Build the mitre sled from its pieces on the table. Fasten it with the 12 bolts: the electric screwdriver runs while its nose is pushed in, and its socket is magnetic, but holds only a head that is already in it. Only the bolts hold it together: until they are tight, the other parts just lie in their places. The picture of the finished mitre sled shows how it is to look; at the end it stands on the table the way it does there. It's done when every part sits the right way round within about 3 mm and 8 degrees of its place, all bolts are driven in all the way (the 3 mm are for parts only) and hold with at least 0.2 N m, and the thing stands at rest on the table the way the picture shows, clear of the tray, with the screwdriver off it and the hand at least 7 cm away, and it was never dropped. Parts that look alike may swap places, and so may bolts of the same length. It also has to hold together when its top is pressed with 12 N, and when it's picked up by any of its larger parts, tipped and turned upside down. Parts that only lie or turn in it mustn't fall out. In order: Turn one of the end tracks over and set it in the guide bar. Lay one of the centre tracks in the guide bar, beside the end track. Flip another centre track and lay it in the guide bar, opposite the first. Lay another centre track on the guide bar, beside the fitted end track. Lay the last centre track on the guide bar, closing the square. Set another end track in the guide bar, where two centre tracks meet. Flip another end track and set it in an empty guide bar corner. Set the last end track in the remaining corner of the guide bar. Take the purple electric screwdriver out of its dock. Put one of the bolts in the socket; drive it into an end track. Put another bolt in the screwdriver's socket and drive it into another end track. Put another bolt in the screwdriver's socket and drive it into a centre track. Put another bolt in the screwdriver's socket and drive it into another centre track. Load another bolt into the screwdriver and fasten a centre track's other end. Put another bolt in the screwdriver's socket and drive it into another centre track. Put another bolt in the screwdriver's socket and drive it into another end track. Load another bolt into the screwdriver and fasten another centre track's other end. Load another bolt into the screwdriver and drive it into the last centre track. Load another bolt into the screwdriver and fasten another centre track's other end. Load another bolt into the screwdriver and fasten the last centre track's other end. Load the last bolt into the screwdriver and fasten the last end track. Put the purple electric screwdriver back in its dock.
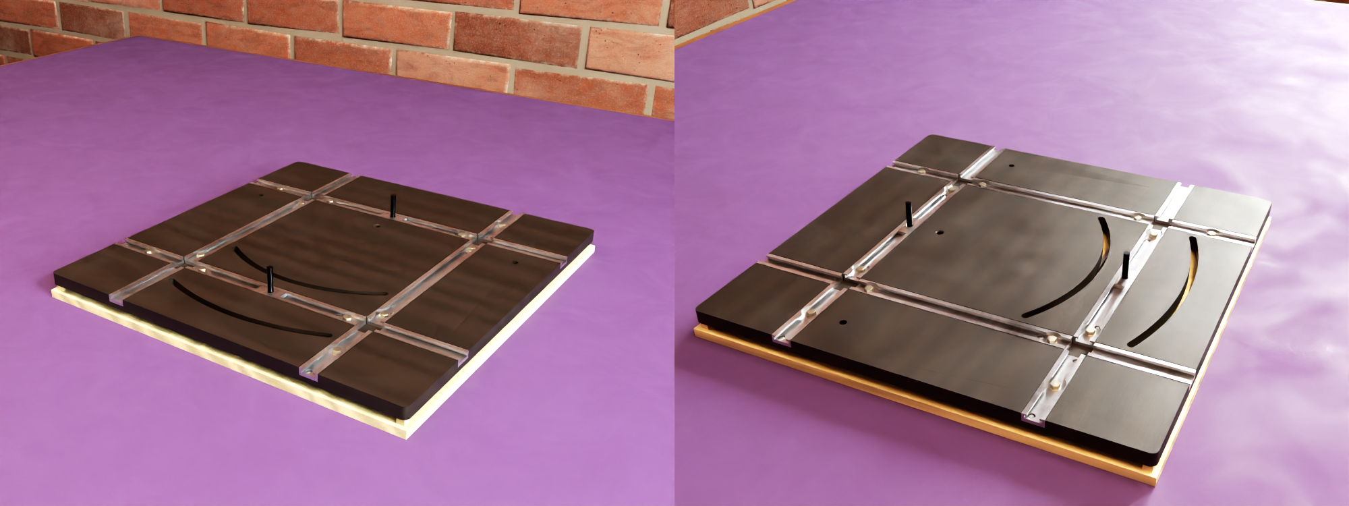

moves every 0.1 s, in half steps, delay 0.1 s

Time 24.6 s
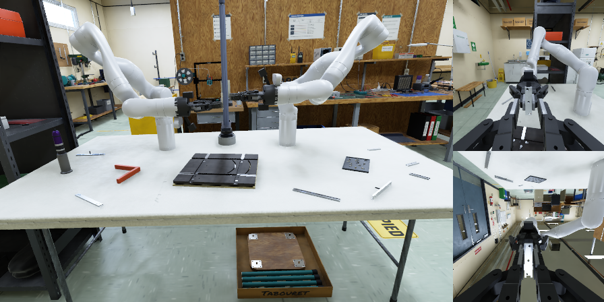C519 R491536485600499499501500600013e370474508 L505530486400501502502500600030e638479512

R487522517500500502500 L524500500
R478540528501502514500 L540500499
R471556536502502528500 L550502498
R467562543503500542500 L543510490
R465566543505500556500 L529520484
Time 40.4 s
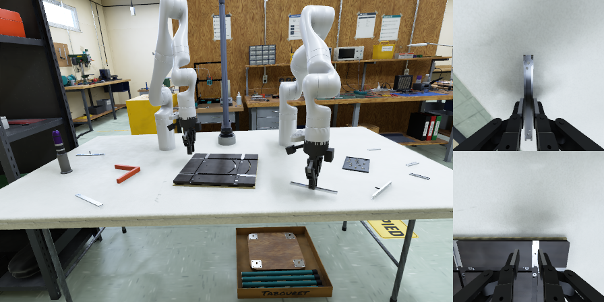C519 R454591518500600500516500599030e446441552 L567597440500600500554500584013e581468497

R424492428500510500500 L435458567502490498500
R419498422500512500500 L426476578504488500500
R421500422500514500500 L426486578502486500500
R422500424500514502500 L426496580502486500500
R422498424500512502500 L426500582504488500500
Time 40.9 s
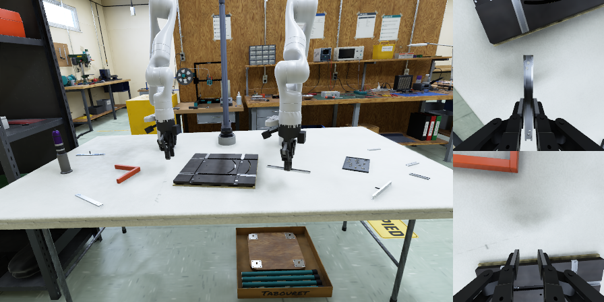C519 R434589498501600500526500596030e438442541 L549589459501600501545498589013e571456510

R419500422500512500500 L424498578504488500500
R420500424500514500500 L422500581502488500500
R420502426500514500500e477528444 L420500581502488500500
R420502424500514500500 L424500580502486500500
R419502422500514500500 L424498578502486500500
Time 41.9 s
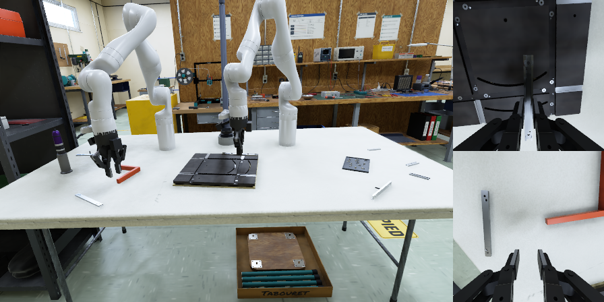C519 R393589459501600501548499588030e421457511 L510589500501600505523495597013e545448531

R428522434500510500500 L434518572504490500500
R441530445498506500500 L445528561502494500500
R463534463 L463530539
R478526478 L478526522
R491518491 L491518507
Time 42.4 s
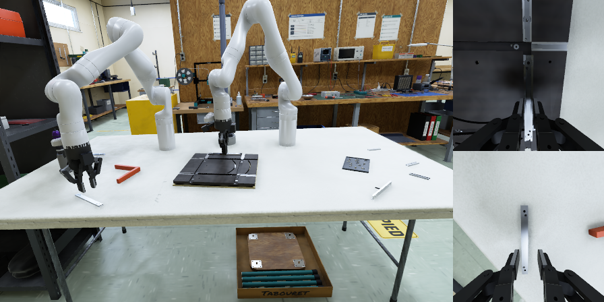C519 R376595443501600501554499584030e410471498 L494594517501600507516493598013e533451536

R496512496e505508494 L494512502
R498506498 L498506500
R500504500 L500504502
L500502500
hold
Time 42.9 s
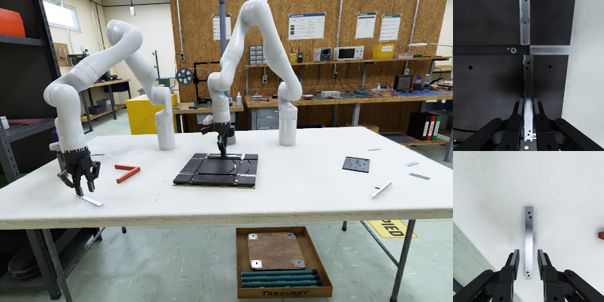C519 R375598442500600501554499584030e410473496 L493597518501600507516493598013e531453535

hold
hold
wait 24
R508504495 L500504498
R517510489 L500510496
R525516484 L500512496500498500500
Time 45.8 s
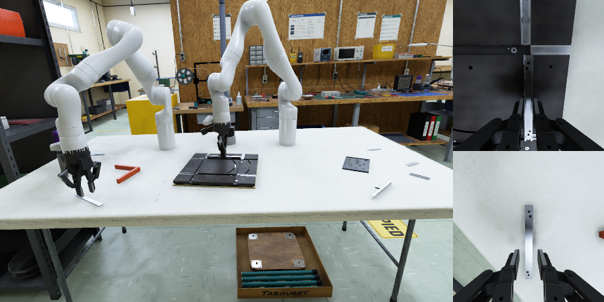C519 R376599441501600500554499584030e410473496 L493598518501600507516493598013e531453535

R525522484 L500508498
R519522488
R513518493 L500502500
R504512496
R500510498 L500502498
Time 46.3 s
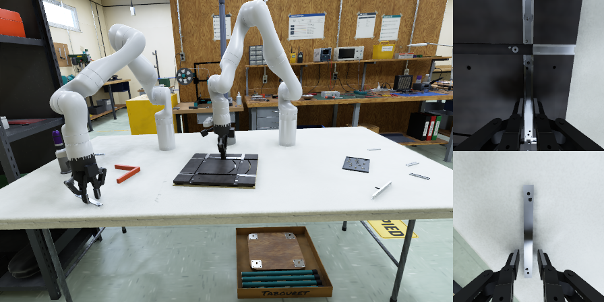C519 R380603438500600501554499584030e412477493 L493599517501600507515493599013e530454534

R500506498 L500502496498500500500
R500502500500502500479
L500502498496500500500
L500502500492500501500
L500502500490500501500
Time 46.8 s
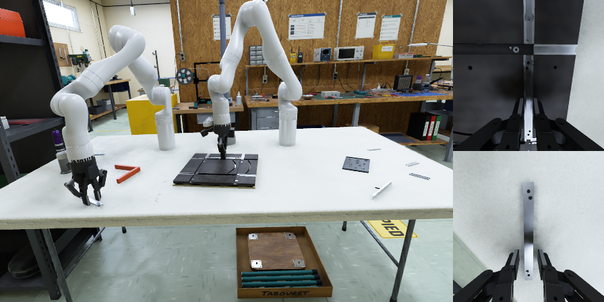C519 R381605438500600501555499584023e412478493 L493599517500600504515496599013e529454535

L500502500494500500500
L500502502496500502500
R498502500500500500495
L500502500500500500500
hold
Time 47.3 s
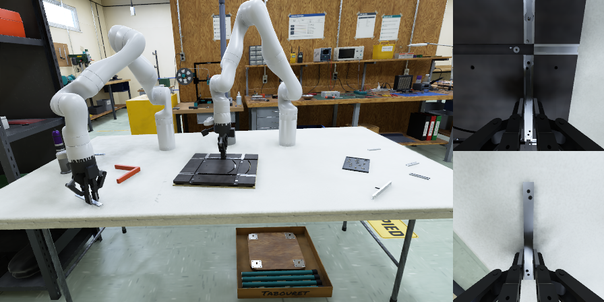C519 R381604438501600501555499584013e412478493 L493600517499600499515501599013e528452539

hold
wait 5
L500502500500500500514
L500502500500500500511
hold
hold
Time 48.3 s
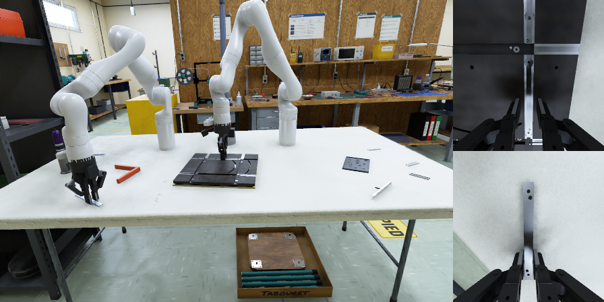C519 R381604438501600501555499584013e412478493 L493600517500600500515500599027e528453539

hold
L500496500
L498488500
L498482500
L498480500
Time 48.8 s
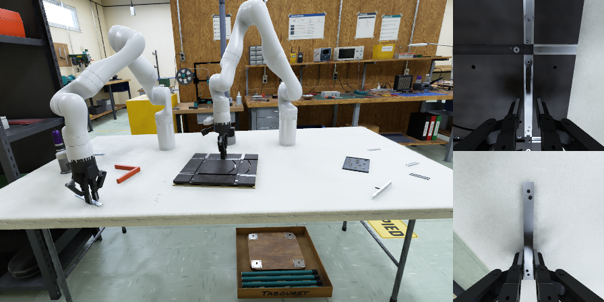C519 R381604438501600501555499584013e412478493 L492598517500600500515500599024e529452539

L500486500
hold
hold
hold
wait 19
R500496502 L500492500500500500506
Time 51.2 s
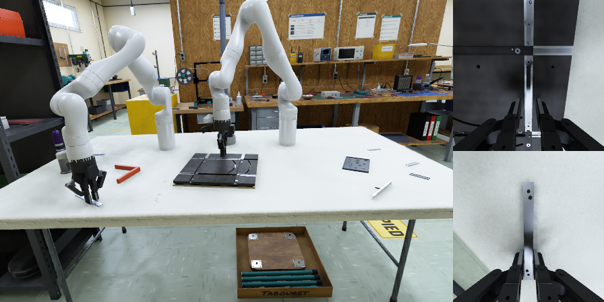C519 R381604438501600501555499584013e412478493 L492596517500600500515500599024e530451540

R500482502 L500478500
R502458500 L504456494
R506432500 L513436485500500504500
R512432505502498498500 L516432479501500510500e566464519
R519446509502496496500 L516446481502498520500
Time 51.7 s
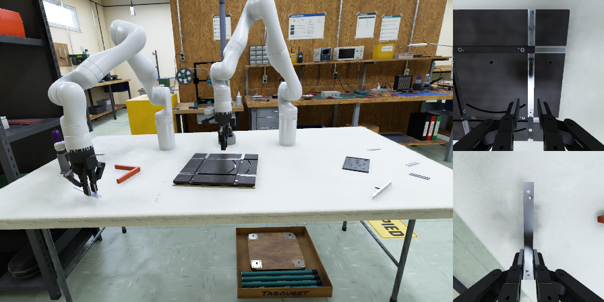C519 R381594439501600500555499584013e413473496 L494585515497600500515501599030e537446543

R525462512501496492500 L514460481502496526500
R527466514499498490500 L514462479502496530500
R525466512499498490500 L514462479503498532500
R527472514499496490500 L514468481502498530500
R529476512499496488500e497484514 L513472483502498528500
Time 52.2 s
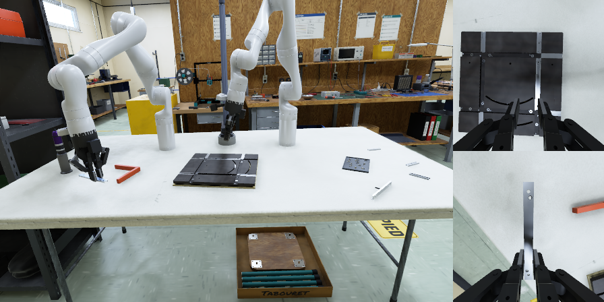C519 R388584442508600500552496585013e412466503 L498574510473596500513503599030e558439544

R527480514501496486500 L513474483502498526500e575496482
R527482514501496486500 L513476483502498526500
R527482514499494486500 L511476485502498526500e578506476
R527480514499496486500 L513476485502498526500
R527480514499496486500 L512474481504498528500
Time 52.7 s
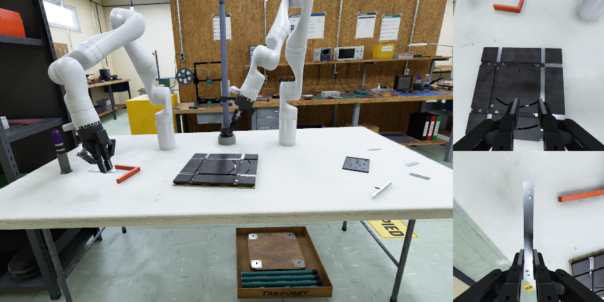C519 R395579445518598500548491587013e411461507 L501568506454589500510505599030e577438541

R534480517499494484500 L513472481504498530500e592522466
R534478517499494484500 L512470481505498532500
R531478516499496484500 L514470481505498532500
R534480517499494484500 L514470481505498532500
R542474521496494480500 L516462479505498540500
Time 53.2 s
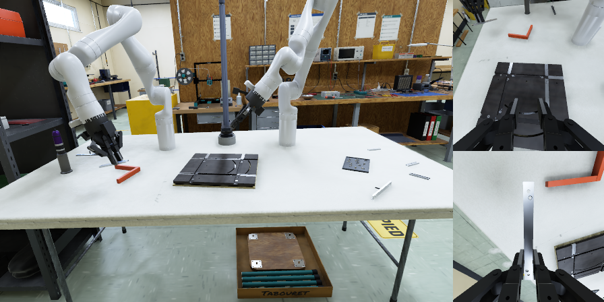C519 R403574449531595500542486590013e407458511 L505560501433574501507505600030e600443534

R554466526496492474500 L522450470506498550500
R563460531496492470500 L527440462507498558500
R569456535493490466500 L527432460507498564500e661642453
R575454538493488464500 L525426458508498570500
R579448540493490460500 L505428457507498564500
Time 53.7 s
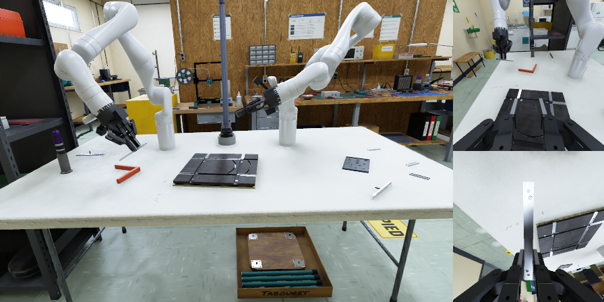C519 R418565457552585499531481593013e401453518 L511546493408539502503503600030e636465525

R582444542491490459500e480488524 L483438461506500554500
R584444541489490459500 L468460479505500536500
R588444541489490459500 L469484490
R586444541489492459500 L474496500
R582444544489492459500 L484500501500500502500
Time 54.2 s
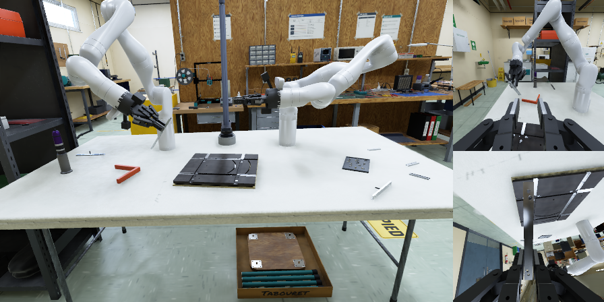C519 R442549468581559499514482597013e397449525 L506533486400501502502499600030e651496512

R582444544489492459500 L492502501
R582444542487494459500
R584446541487496459500
R584448541487496459500
R587454539487496459500e498518472
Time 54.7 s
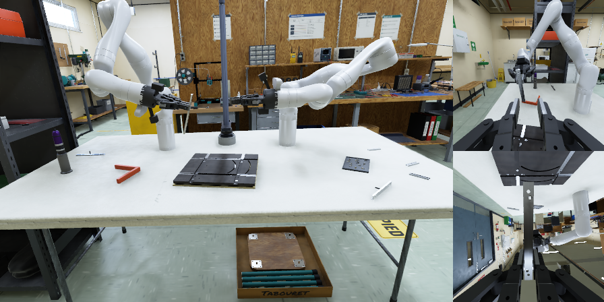C519 R465534480597526499503491600013e393449526 L505533486400500502502500600030e651498510

R589460533487498463500
R586470523492500473500 L498500500
R577482512495500482500
R559494507
R540498503
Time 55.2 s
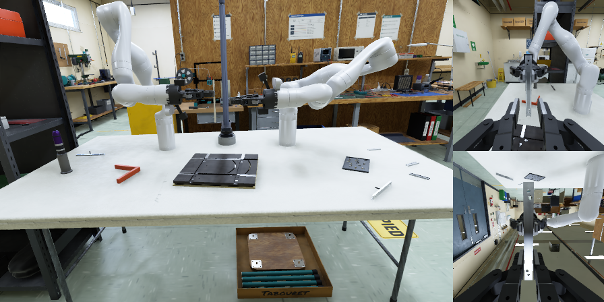C519 R486526486600501500500500600013e395453519 L505533486400500502502499600030e651498510

R522500498500502500500
R514500499
R506502500
R506502502
hold
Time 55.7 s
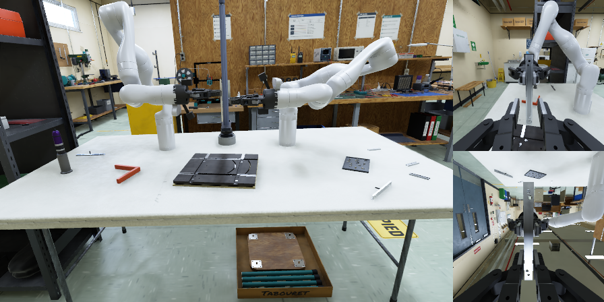C519 R491526486600500499501500600013e398454517 L505533486400500502502499600030e651499510

hold
hold
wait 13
L494500500
L482500501e489506485
L472500504
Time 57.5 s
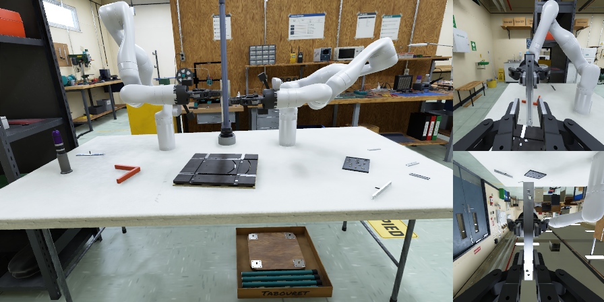C519 R492526486600500499501500600013e398454517 L504533486400500502502499600030e650499510

L472500502500500502500
L476500502
L484500501
L492500501
L496500500
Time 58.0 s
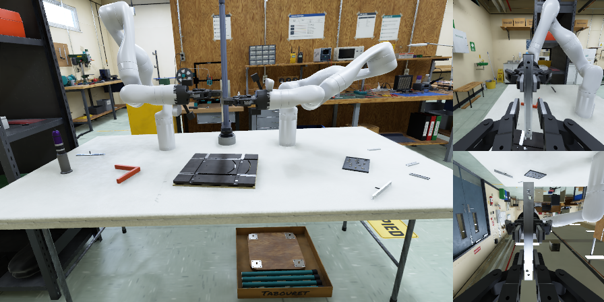C519 R492526486600500499501500600013e398454517 L498533486400499502502499600030e647503505

hold
L498500500
hold
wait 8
L500500500498500500479
hold
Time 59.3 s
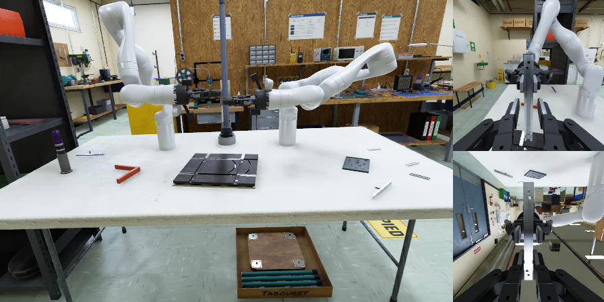C519 R492526486600500499501500600013e398454517 L497533486400500502502499600030e647503504

hold
hold
hold
hold
L500498500500500500495
L500500500500500500504
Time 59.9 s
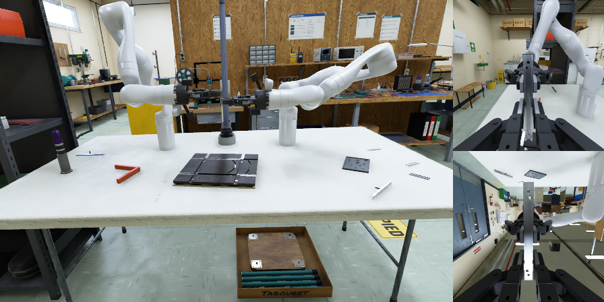C519 R492526486600500499501500600013e398454517 L497533486400499502502500600013e647503504

hold
L500500500
hold
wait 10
R500500500500500500517
hold
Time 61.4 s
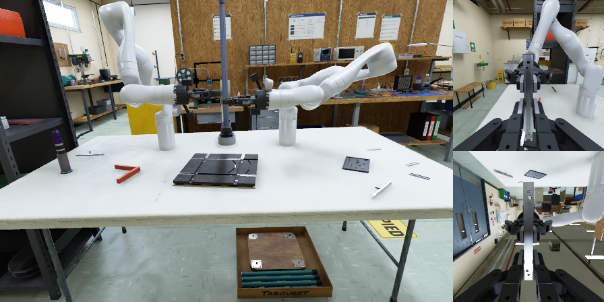C519 R492526486600500499501500600013e398454517 L497533486400500502502500600013e647503504

hold
hold
R498500500
R486500501
R472500500
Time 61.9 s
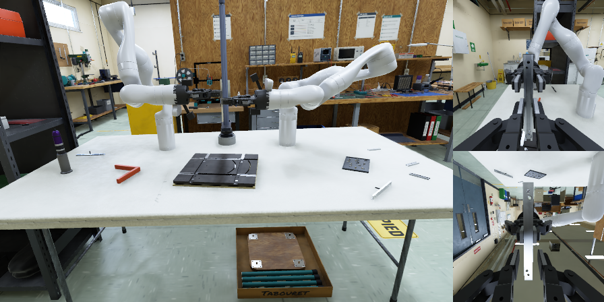C519 R491526486600500499501500600030e398454517 L497533486400499502502500600013e647503504

R466500501
R468500501
R478500500
hold
hold
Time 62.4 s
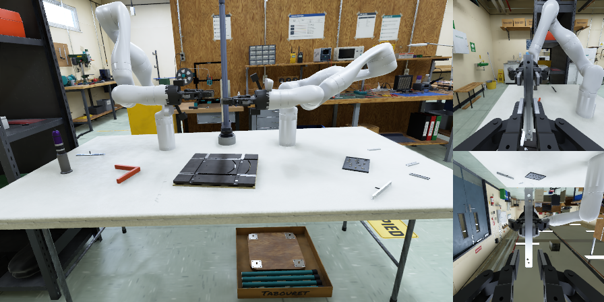C519 R484526486600500498502500600030e394454519 L497533486400499502502500600013e647503504

hold
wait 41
R496500500 L498504500
R484498501 L496518496
R470498500 L491536493502500494500
R454500500 L487554489500502480500
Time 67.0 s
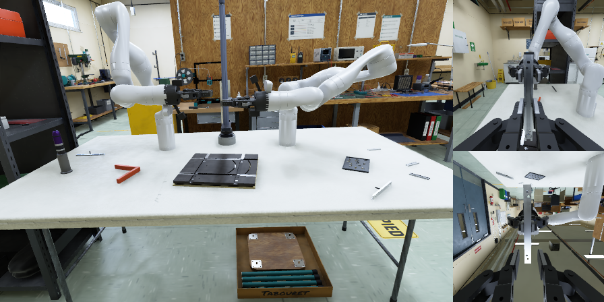C519 R482526486600500499501500600030e393454519 L497536486400500502502500600013e647505503

R448502502 L483566489497502464500
R456506506 L483570487496502450500
R463512515 L485566487495502444500
R454520522500498502500 L487558489495504444500
R444524527500500504500 L489556491496504448500
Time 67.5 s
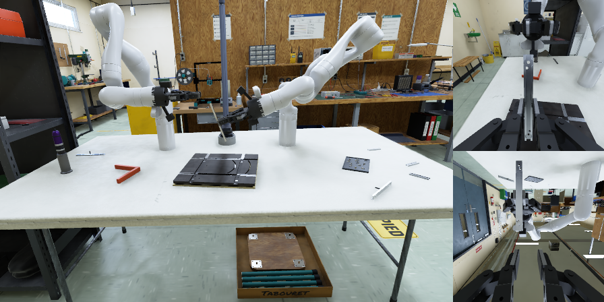C519 R470528489600501498502500600030e387454520 L493553483407537504505501600013e629480503

R440526531501500508500 L491552491496504450500
R436528533501498512500 L493548493496504454500
R434526533499498516500 L493544493496504454500
R436526533499498518500 L493546491496504456500
R438524531502498520500 L491544491497504458500
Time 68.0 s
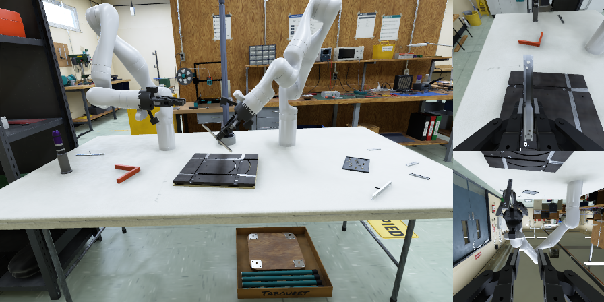C519 R453534497599511498502500600030e380453526 L490567480431572506509501600013e592455512

R438526529502498522500 L493544493497504458500
R438526529500500522500 L491544493497504458500
R436528531500500522500 L491546493498504456500
R434528533500498522500e508482529 L491550493498504454500
R429530534502498526500 L492556495500506450500
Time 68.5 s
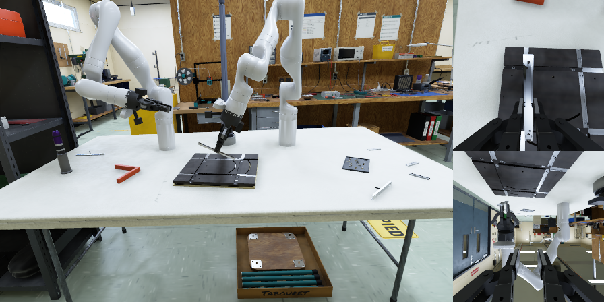C519 R436541505596529498502500600030e379448536 L488578478462592506513498599013e561452517

R423532536502498528500 L492560495500506448500
R415534539500498530500 L494562495498506454500
R411538543500498530500 L494562495499506464500
R407538546501498532500 L496554496500504478500
R405540546501498532500 L496538500e465528495
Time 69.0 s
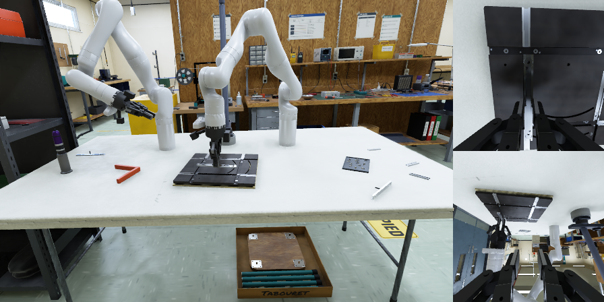C519 R417549515587549499502500600030e380444544 L486591476497600507516494599013e531464517

R405540544501500532500 L498522500
R405540542503500532500 L500514502
R405538542503498534500 L500508502
R405538544501498534500 L500504500
R405538544501498532500
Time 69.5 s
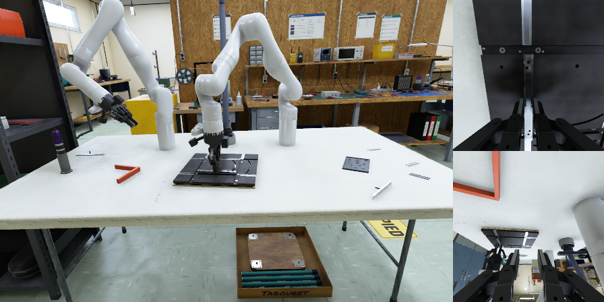C519 R390561528568574499502499600030e380441551 L486597476501600507516493598013e526468517

R403538544503500532500
R405538544503500534500e505496508
R403536544501500534500
R405536544501498534500
R403536544501498534500e490498525
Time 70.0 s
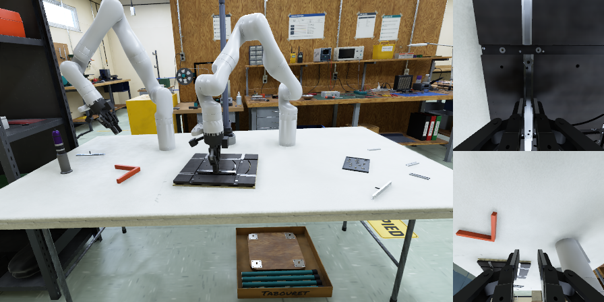C519 R364571540545589499503499600030e380440554 L486597476501600507516493598013e526468516

R405536544501500532500e483498537
R403536546501500532500e478498546
R405538546503500534500e476500548
R405538546501500534500e472504550
R407538544500500530500e466508549
